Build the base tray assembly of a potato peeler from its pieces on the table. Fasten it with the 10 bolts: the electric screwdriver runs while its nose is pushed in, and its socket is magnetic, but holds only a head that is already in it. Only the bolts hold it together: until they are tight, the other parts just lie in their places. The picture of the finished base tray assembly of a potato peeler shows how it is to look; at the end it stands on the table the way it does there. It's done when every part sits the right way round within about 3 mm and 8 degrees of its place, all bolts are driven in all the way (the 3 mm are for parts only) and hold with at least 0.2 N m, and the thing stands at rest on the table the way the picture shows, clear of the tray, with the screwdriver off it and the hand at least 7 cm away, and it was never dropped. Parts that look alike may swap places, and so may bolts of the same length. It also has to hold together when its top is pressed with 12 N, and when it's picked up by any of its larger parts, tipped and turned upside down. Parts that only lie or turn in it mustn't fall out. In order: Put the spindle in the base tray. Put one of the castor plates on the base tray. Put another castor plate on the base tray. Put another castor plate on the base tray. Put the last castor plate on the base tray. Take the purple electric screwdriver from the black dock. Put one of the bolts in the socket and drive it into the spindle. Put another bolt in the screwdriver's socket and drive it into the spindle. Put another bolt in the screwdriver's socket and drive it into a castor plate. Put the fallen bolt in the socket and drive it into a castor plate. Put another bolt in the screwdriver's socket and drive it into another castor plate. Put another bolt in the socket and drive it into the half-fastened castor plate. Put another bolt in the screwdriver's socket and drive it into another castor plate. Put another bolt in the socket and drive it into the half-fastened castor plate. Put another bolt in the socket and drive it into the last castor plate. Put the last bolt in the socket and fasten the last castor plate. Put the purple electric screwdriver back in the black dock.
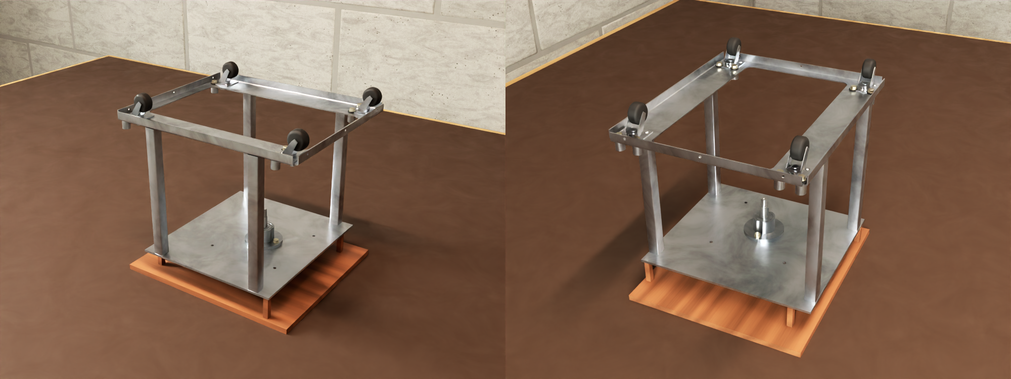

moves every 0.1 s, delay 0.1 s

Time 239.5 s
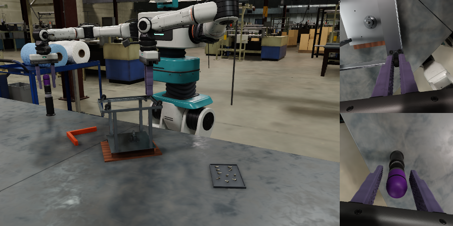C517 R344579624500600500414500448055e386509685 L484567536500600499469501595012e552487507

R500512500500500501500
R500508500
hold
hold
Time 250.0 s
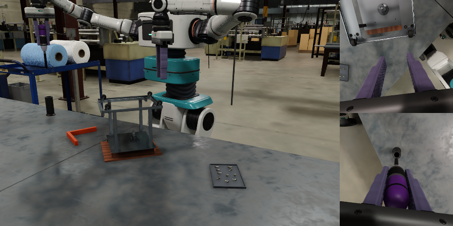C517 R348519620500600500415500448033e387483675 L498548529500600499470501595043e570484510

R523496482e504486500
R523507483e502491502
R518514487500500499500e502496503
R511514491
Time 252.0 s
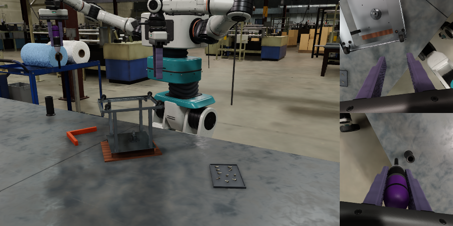C517 R363524632500600501409501458033e398482695 L492549536500600500480500598043e563483512

R502498523500504500500 L487500506499504501500 B451503441
L495501501500502501500 B458502448
R500498492501499500500 L504500496501499500500 B469501462
R496499476501496499500 L511501491501496500500 B484501479
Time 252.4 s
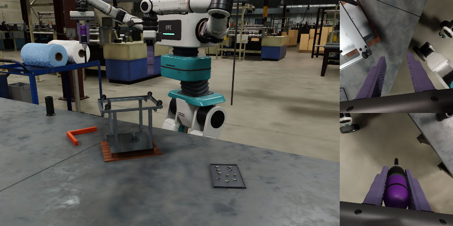C517 R385523688499600499402499482033e434484740 L486548562500600499505501600043e549482522

R492500463501494499500 L518502486500494500500 B493500498
R491500456501493500500e487486470 L523502484500493500500 B490500515
R494499458501492501500 L526500486500492500500 B477499531
R499497462500492501500 L528498490500493500500 B463499545
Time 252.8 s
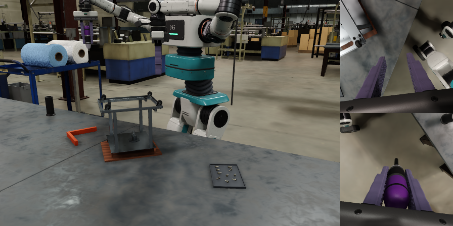C517 R386524676501600501403501474033e432481731 L496549559500600499497501600043e561484522

R502496465499493501500 L527498492500494500500 B453498556
R502498468499495501500 L521499493500494500500 B447497563
R502499476499496501500 L516500496500495500500 B444496567
R503499485500497500500 L511500499 B444496568
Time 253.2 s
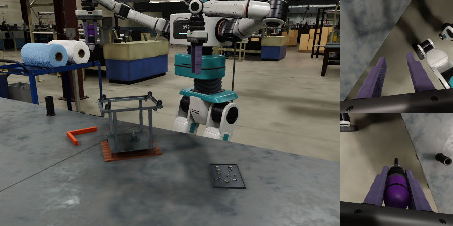C517 R402524646500600501414501450033e434478710 L539548562500600500471500596043e610488540

R502498494 B447497564
R499499502 L498500500 B453498556
R495500511499502500500 L491500500500501499500 B463498546
R491500520499504500500 L485500500500503499500e485490494 B474499533
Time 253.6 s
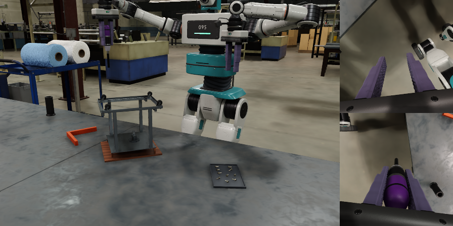C517 R427523630500600501427501432033e445477700 L579549578500600500451500587043e653490572

R487501526500505500500 L479500500500505500500 B487500517
R487501528500506499500 L477500499500506500500 B500500508
R490500521500504499500 L482501499500505499500 B513500514
R497500503 L495501499500501500500 B525500529
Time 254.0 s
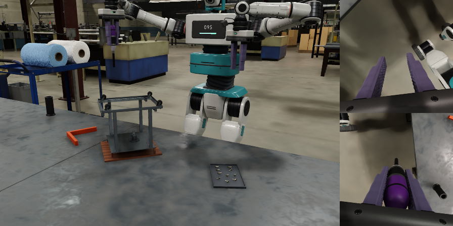C517 R430523637499600500427499432033e446479707 L582548585500600500451500587043e656486580

R506499483502497500500e503493485 L511501498500497501500 B536501544
R511499472502495501500 L519501499501495500500 B545503555
R512499472500495501500 L519501502501495500500 B552504563
R511500478500495500500 L514501504500495500500 B556504568
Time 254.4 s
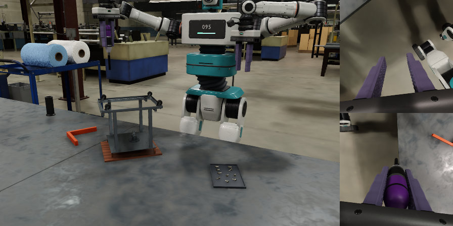C517 R432524595499600501440500420033e437477659 L592548572500600500436500577043e668487580

R508499486500496500500 L510500504500497500500 B556503569
R505498493 B553503566
R501498501 L500500501 B548503560
R496498508499502500500 L496499499500501500500 B541502550
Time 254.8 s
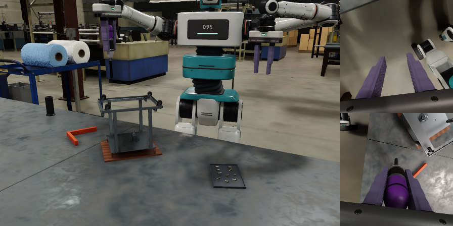C517 R446524546499600501460501408033e437477617 L606549559500600500420500560043e678489582

R489498514499504500500 L492499496500503500500 B531501538
R483498519499505500500 L487499493500505499500 B519501523
R479498524500505500500 L483499492500506499500 B508501507
R476498527500506499500 L480499491499506500500 B507500491
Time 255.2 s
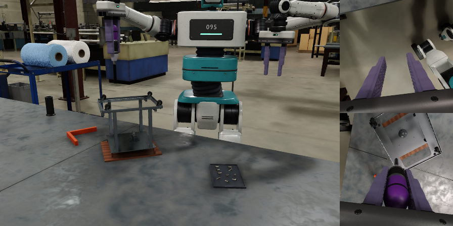C517 R453524523499600500467500406033e435478593 L612549548500600500416500554043e680487578

R473499529500507499500 L478499490499507500500 B518499475
R473500527500507500500 L476500487500507500500 B532498459
R477502525501507500500 L476502487501507500500 B543498447
R482500524501506499500 L480501491500506500500e483493488 B550498439
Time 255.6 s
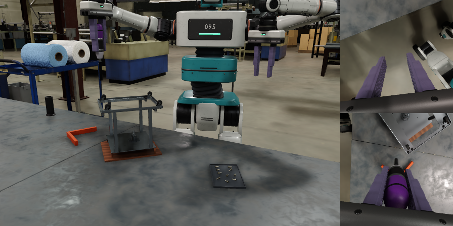C517 R433523536499600499451499413033e425482606 L594548533501600500426501568043e666483554

R488498522500505500500e496504519 L486499495499504501500 B554497434
R493499515500503500500 L490499497500503501500 B554497434
R497499507 L494501499500502500500 B550497438
R501499498 L501500501500500500500 B543498446
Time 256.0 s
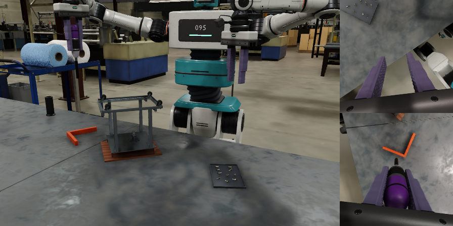C517 R406524550500600499430499429033e415485620 L561548504500600500447500585043e635482508

R504498490501498500500 L508499503499498500500 B533498458
R507498482500496501500 L515499502499496501500 B522499472
R509498474500495501500 L520500501500494501500 B509500488
R511497470500494501500 L523500501500494500500
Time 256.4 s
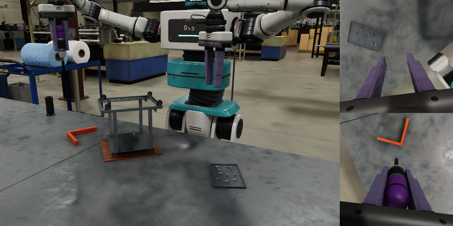C517 R393524552500600501423500437033e411483620 L542548489500600500457500590043e617482484

R510497475500495501500 L520499501500495500500
R505498484499497500500 L512499501500497500500
R501501493 L504500501
R500500498 L501500500500499500500
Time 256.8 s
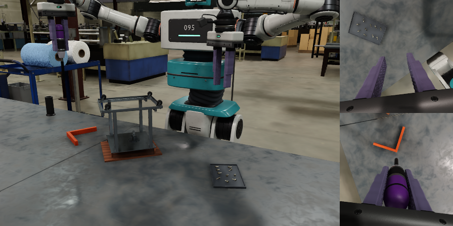C517 R397523541500600501427500432033e412480611 L550548490500600500450500587043e624485487

hold
R501498500 L501500500
hold
R500499500
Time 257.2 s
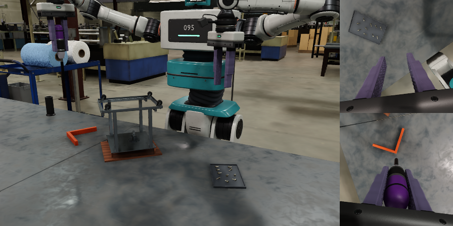C517 R397524541500600500427500432033e411480610 L550548490500600500450500586043e625485487

hold
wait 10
R503499499500499500500 L500501499
R508499498500497500500 L500503498500499500500
R518499495500494500500 L501507496500498500503
